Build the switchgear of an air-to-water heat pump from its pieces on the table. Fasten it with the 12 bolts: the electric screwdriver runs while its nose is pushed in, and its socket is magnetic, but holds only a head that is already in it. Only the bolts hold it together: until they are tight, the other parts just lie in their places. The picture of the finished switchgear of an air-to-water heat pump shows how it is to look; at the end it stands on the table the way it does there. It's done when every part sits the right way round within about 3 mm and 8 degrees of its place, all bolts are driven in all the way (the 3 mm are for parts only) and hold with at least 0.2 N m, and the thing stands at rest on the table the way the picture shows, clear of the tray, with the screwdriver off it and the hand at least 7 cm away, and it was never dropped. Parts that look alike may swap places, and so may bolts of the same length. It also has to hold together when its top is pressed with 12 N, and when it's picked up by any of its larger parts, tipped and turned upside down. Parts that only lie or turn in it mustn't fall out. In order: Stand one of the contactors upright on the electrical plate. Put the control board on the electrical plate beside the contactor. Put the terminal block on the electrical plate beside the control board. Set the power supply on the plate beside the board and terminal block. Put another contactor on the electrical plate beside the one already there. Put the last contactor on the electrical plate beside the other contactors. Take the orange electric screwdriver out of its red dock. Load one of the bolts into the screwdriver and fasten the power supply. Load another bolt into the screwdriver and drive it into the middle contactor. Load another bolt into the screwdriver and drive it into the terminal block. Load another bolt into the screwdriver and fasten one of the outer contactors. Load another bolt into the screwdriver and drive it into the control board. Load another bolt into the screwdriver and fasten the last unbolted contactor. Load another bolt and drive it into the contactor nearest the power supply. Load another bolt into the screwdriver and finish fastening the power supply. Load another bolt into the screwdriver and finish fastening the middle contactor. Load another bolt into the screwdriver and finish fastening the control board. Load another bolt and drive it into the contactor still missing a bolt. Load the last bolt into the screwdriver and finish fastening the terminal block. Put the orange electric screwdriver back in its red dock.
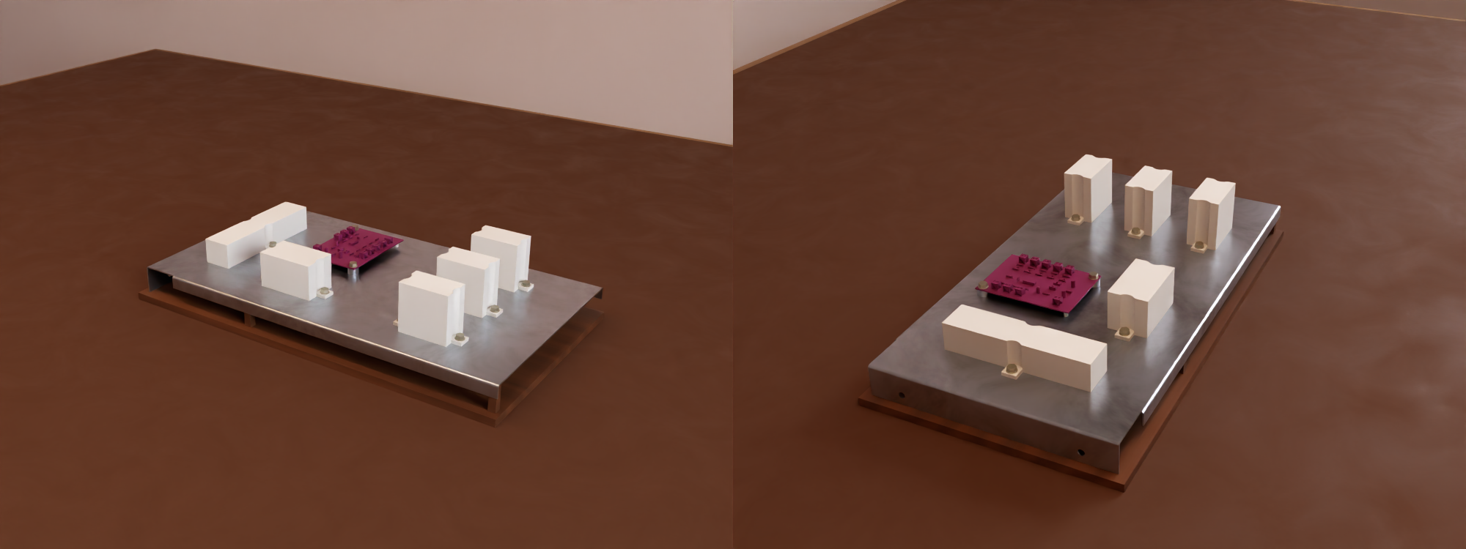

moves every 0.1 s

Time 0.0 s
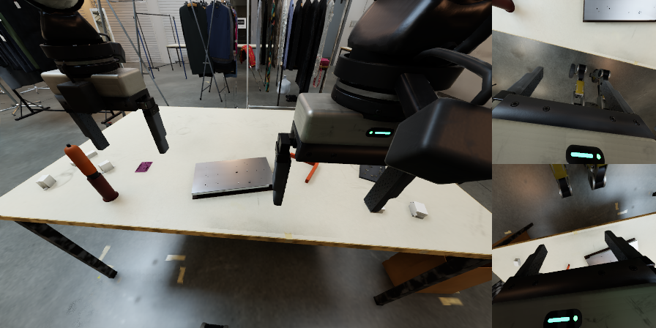C540 R526545285500600500400500508110e597502282 L447545316500600500600500491110e395484266 E505540

hold
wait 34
R500503500 L500503500
R500510500e500510500 L500510500e500510500
R500518500e500519500 L500518500e500519500
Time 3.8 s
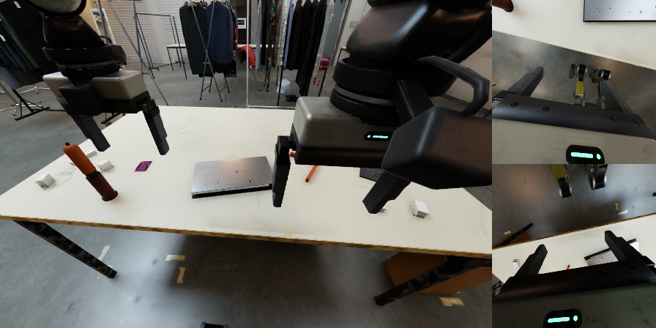C540 R526546285500600500400500508110e597501283 L447545316500600500600501491110e395483266 E505540

R500522500e500523499 L500522500e500524499
R500521500e500522499 L500521500e500523499
R500518500 L500518500e500519500
R500510500 L500510500
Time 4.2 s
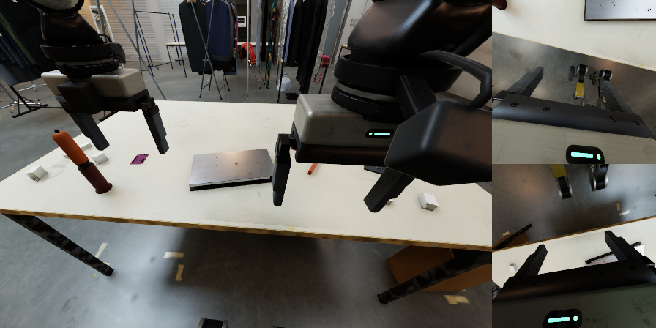C540 R526545285500600500400500508110e597502282 L447545316500600500600500491110e395484265 E505540

R500503500
hold
hold
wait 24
L500500501
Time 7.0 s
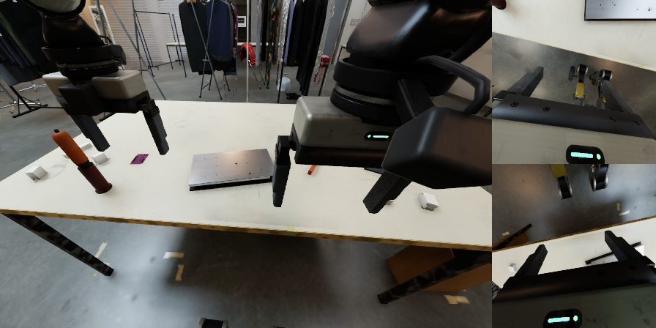C540 R526546285500600500400500508110e597503282 L447545316500600500600500491110e395485266 E505540

L499499503502500500500
L497498505504500499500
L495496507505500498500
L494495509507500498500e496502490
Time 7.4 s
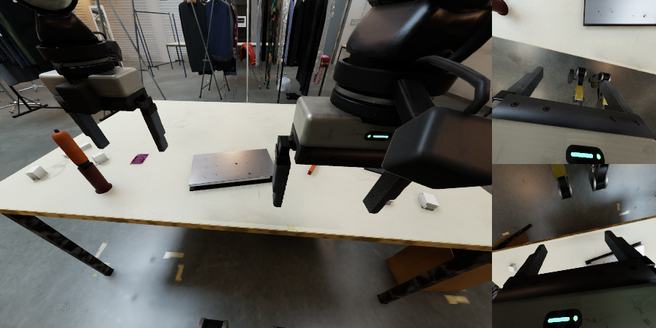C540 R526546285500600500400500508110e597503282 L446545318501600505600499491110e394486264 E505540

L493493511509500498500
L491492513510500498500e494502487
L489490515511500497500
L488488517513500497500e491503485
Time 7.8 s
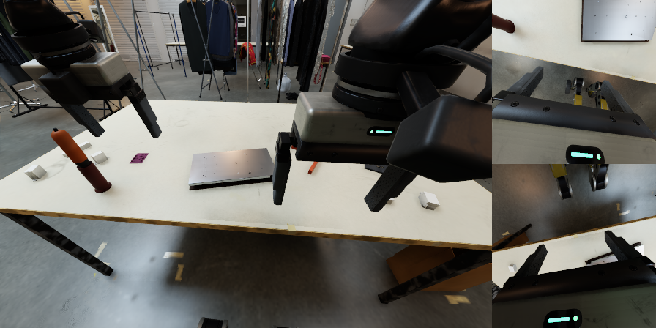C540 R526545285500600500400500508110e597502282 L442540323505598520600497491110e391486259 E505540

L487486518515500497500e490503483
L487484519517501497500e489506482
L485482519518502497500e488510481
L484478519519502497500e487512480
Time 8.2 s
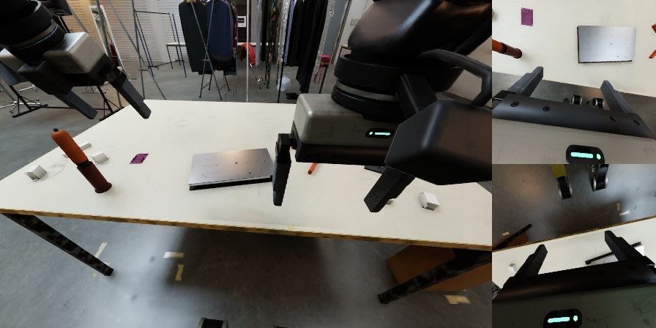C540 R526545285500600500400500508110e597502282 L436533331510590543599494488110e386489251 E505540

L485475519521502497500e487513481
L485473519522503497500e487515481
L485472517522504498500e487518482
L486469516524505498500e487521484
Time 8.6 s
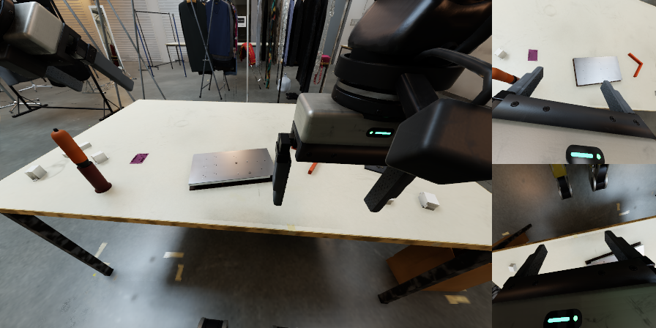C540 R526545285500600500400500508110e597502282 L429522339517571569598495482110e380496243 E505540

L489466514525505499500e487522486
L492465512526506499500e489524488
L496467511527508500500e490525490
L502470510528510500500e491524493
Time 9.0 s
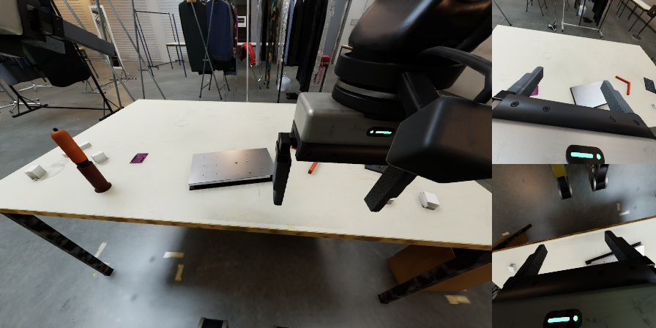C540 R526545285500600500400500508110e597502282 L426506345526539588596503471110e375506238 E505540

L508475508528511500500e492521496
L514481503526512500500e494519498
L518484498525513501500e495518499
L520484493526514501500
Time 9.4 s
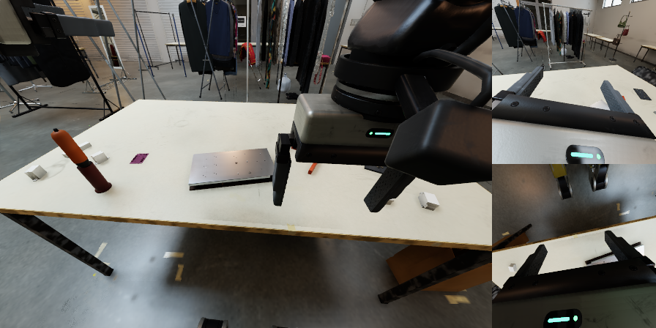C540 R526545285500600500400500508110e597502282 L432498346543503590589518457110e373515237 E505540

L523483486528515501500
L525481479531515504500
L526478472536515508500e498516506
L527478466539513513500e498516509
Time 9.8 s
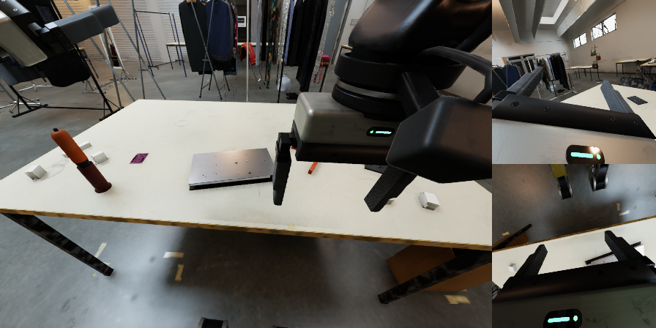C540 R526544285500600500400500508110e597502282 L442489338563467571576546454110e371522239 E505540

L526483464539510517500
L527490464539509519500e499513513
L528500465537509520500
L528508465536509521500
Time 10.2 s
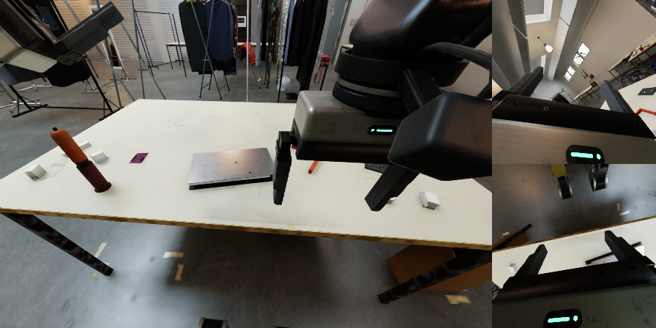C540 R526544285500600500400500508110e597502282 L454484322582456536552584483110e371528244 E505540

L528517465535510522500
L527526468534511523500e502506517
L525533472533511524500e503501517
Re500501500 L521540475532511525500e503499516
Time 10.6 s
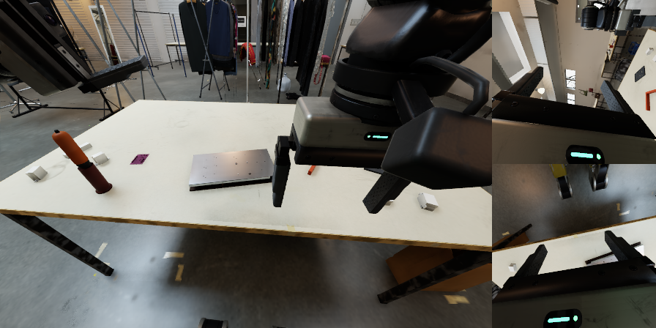C540 R526547285500600500400500508110e597503283 L466497308597477503521594525110e372533251 E505540

L516546480530511526500
L513551482534513531500e505496519
L508556488534514534500
L500553497527511530500e505492516
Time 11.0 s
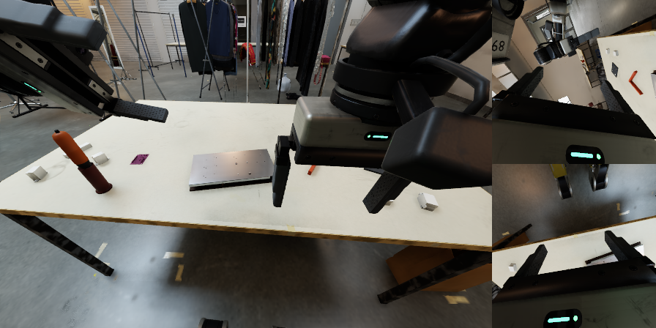C540 R526546285500600500400500508110e597503283 L471517301597520485494577563110e373532258 E505540

Re500502499 L492548504523509528500e504491512
L487544507521509528500
L481540512521508530500e505489513
L477534516519507528500
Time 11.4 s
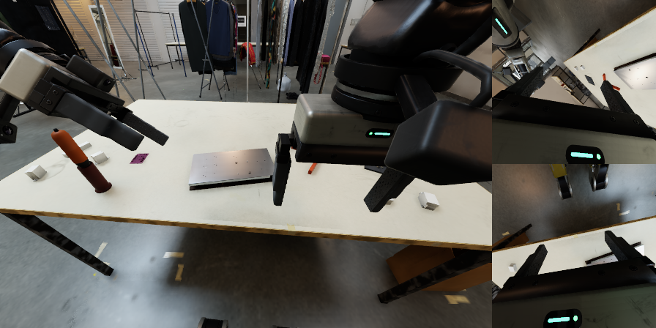C540 R526546285500600500400500508110e597503282 L465536304577562487478546586110e375528263 E505540

L474529517516506526500e505488508
L472524519514504526500
L471516519514503525500e505488507
L471511519512503523500
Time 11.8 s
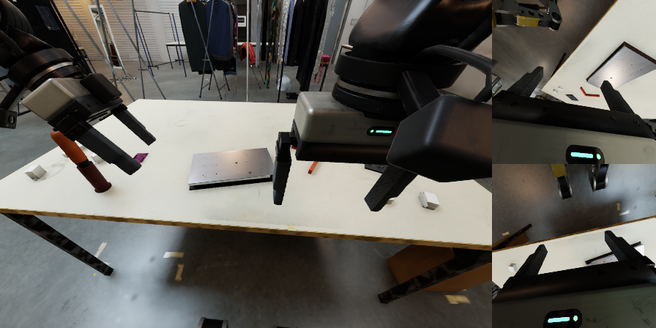C540 R526545285500600500400500508110e597502282 L453545312547588500472515595110e377522267 E505540

L471507518511502522500e504488505
L472504517509500521500
L474500515508500519500e504490503
L476498513507500516500
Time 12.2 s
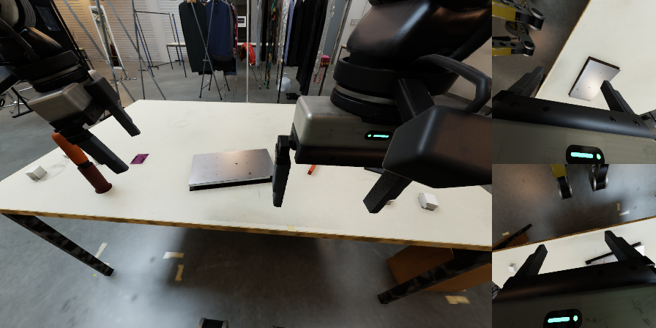C540 R526545285500600500400500508110e597502282 L441547320518598513473493596110e379518269 E505540

L478496511507499514500
L481495510506499513500e502491501
L484495508504499511500
L488495506503499508500
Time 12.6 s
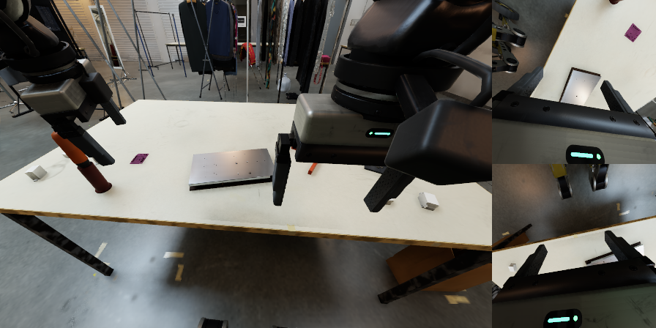C540 R526545285500600500400500508110e597502282 L432545324499598521474479594110e380515269 E505540

L491497504502499506500
L494498503502500504500
L497499501501500502500
hold
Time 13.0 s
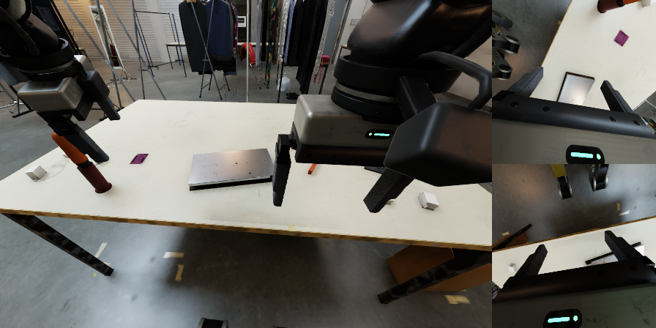C540 R526545285500600500400500508110e597502282 L429544325493597524475475594110e380514270 E505540

hold
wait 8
R501500500
R506500503501500500500
R514500507502500499500
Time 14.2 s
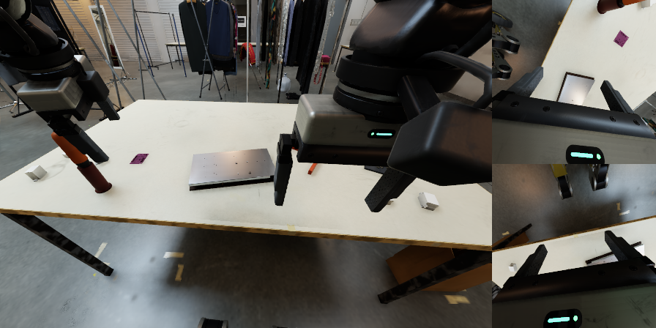C540 R527545285500600501400500508110e598503282 L429544325492597524475475594110e380514270 E505540

R526499512503500498500
R537499517503500498500
R544500520504500498500
R548500521505500497500e530514472
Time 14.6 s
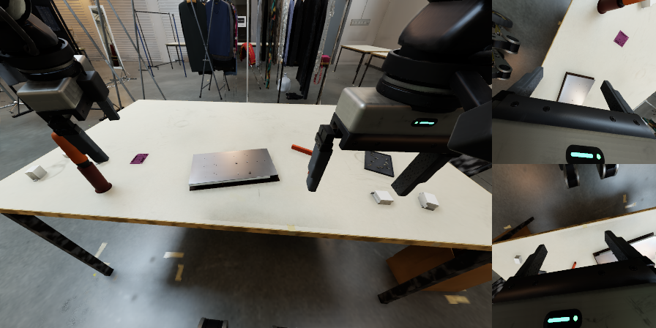C540 R542545292502600506400502508110e609508275 L429544325493597524475475594110e380514270 E505540

R548499522505500497500e527506467
R547498522505500497500
R546498522506500497500
R546499522505500497500
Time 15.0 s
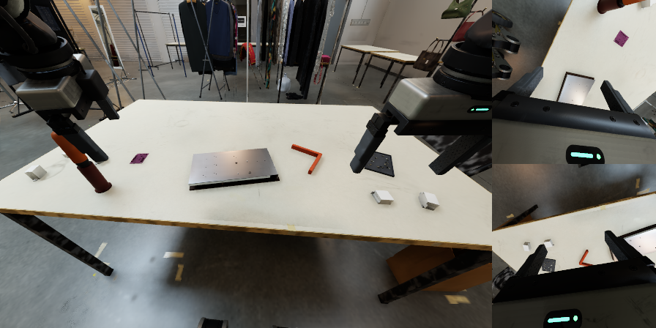C540 R562544301506599513400505508110e619513262 L429544325493597524475475594110e380514270 E505540

R545499522505500497500e514510478
R543499521505500497500
R536499518505500497500 L500500500
R527500513503500498500
